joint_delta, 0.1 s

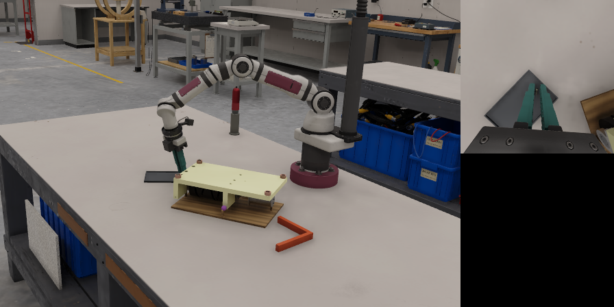R joints 28 62 65 -33 79 -53, 393 -254 28, -28 -4 -96, -13 99 0, 11. Camera 1306 1280 699, -56 -77 -32, -81 58 4

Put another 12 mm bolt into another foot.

R500502499501498501500
